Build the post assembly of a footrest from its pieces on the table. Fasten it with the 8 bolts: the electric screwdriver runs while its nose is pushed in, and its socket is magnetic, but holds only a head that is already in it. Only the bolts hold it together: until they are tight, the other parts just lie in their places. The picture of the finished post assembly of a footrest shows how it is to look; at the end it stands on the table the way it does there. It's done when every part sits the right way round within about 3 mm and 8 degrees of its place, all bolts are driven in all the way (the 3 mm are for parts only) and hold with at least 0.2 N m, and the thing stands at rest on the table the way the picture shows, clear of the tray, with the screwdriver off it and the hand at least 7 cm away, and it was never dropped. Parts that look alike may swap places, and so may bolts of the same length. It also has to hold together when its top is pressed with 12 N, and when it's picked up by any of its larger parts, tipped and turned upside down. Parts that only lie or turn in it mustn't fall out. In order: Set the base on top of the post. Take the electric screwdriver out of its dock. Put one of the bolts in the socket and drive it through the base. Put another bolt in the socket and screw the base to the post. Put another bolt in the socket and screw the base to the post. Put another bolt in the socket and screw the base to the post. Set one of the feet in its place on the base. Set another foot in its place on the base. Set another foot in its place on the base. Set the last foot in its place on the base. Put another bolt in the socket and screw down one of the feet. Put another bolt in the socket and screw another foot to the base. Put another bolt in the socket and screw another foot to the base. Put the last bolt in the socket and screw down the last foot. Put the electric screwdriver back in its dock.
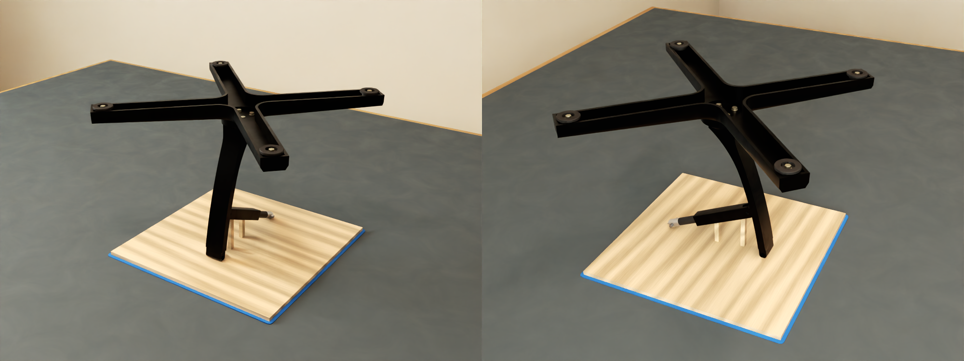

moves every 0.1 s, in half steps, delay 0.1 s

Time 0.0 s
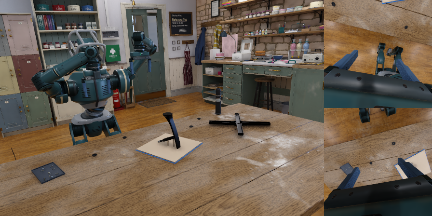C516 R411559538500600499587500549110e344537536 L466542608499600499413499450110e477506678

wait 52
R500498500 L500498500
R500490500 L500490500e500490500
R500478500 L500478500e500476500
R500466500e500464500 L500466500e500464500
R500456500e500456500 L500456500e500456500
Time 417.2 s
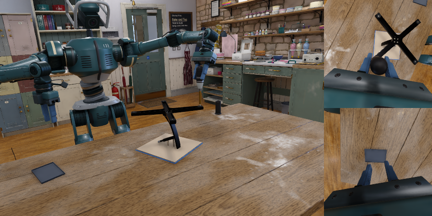C516 R376572475499600500586501448037e306523500 L542543517467589470432499573034e519494598

L499498502
L498500503
L499500504
L501502503
L499504502
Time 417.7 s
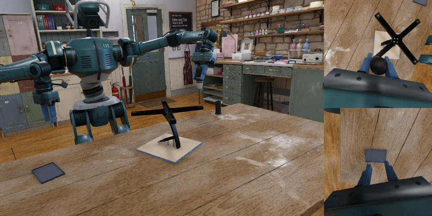C516 R376572475499600500586501448037e306523500 L542544517467589470432499573034e519494599

hold
L500502500
L500502500
L500502500
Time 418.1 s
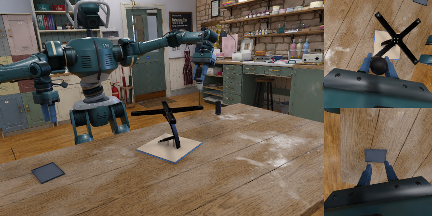C516 R376572475499600500586501448037e306523500 L542545517467589470431499573034e519494599

hold
hold
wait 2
L499500502
L499502502
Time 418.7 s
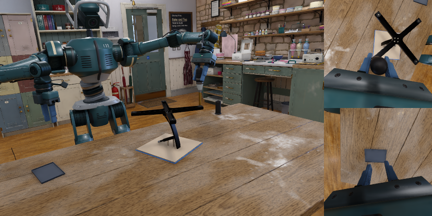C516 R376572475499600500586501448037e306523500 L542545517467589470432499573034e519494599

L501504503
L501504503
hold
L500502500
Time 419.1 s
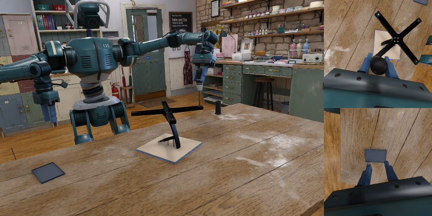C516 R376572475499600500586501448037e306523500 L542546517467589469432500573034e519495600

L500504500501500498500
hold
hold
hold
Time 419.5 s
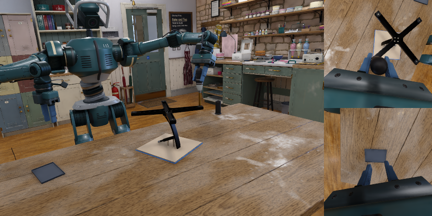C516 R376572476499600500586501448037e306523500 L541546517467589469432500573034e519494600

hold
L499502502
L497502501
R500500500 L494502501
L493502503
hold
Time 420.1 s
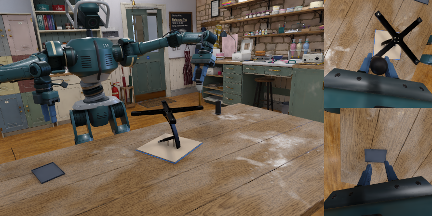C516 R376572475499600500586501448037e306523500 L541546517468590469431501573034e520494601

L495502504
hold
hold
hold
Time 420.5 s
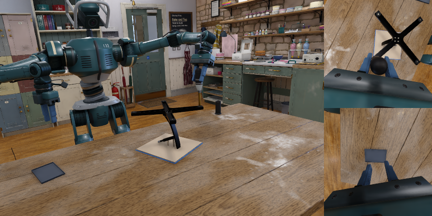C516 R376572475499600500586501448037e306523500 L541546518469590468431502573034e520494602

hold
L497502501
L500502500
L504504498
L504506498
L501510498
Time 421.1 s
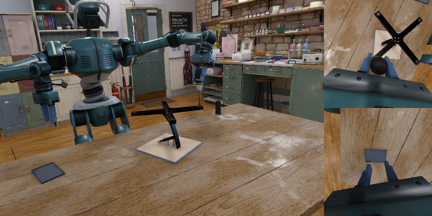C516 R376572476499600500586501448037e306523500 L541546517468589469432500573034e519494600

L500512500
L500514500
L500516500
L500516500
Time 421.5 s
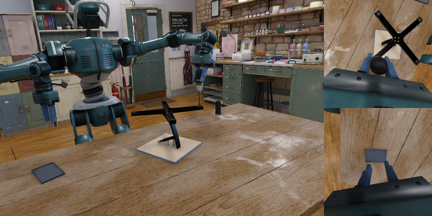C516 R376572476499600500586501448037e306523500 L541547517468589469431500573034e520495600

hold
hold
hold
hold
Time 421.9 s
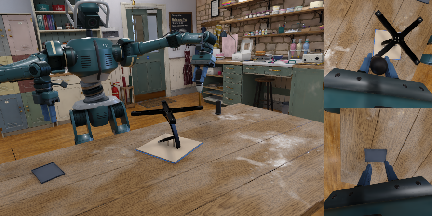C516 R376572476499600500586501448037e306523500 L541547517468590469431500573034e520495600

hold
hold
hold
hold
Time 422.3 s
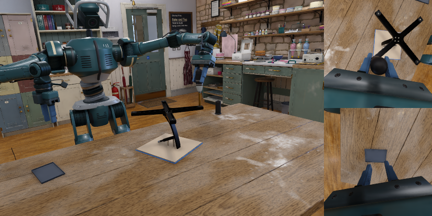C516 R376572476499600500586501448037e306523500 L541547517468590469431500573034e520495600

hold
hold
L500514500
hold
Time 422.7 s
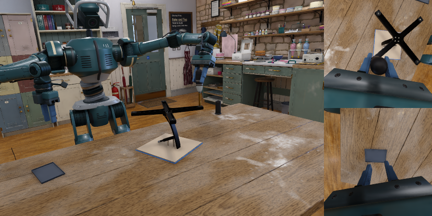C516 R376572476499600500586501448037e306523500 L541547517468590469431500573034e520495600

L500516500
hold
hold
hold
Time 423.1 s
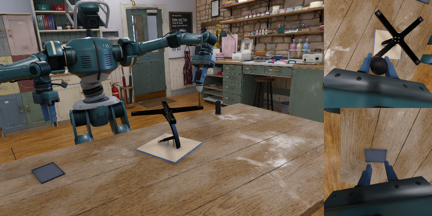C516 R376572476499600500586501448037e306523500 L541547517468590469431500573034e520495600

hold
hold
hold
hold
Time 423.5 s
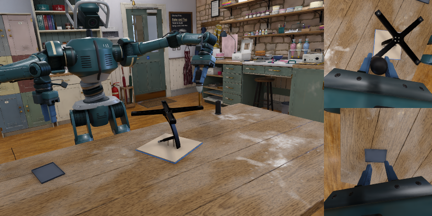C516 R376572476499600500586501448037e306523500 L541547517468590469431500573034e520495600

hold
hold
hold
hold
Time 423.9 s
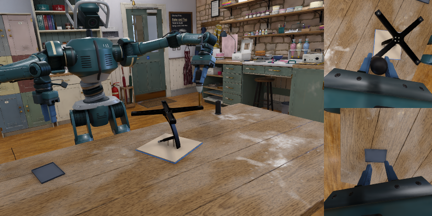C516 R376572476499600500586501448037e306523500 L541548517468590469431500573034e520495600

hold
hold
hold
hold
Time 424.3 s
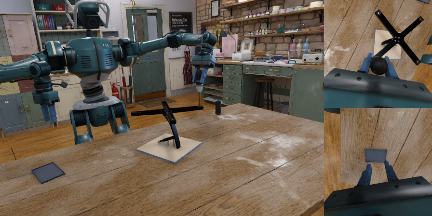C516 R376572476499600500586501448037e306523500 L541548517468590469431500573034e520495600

hold
hold
hold
hold
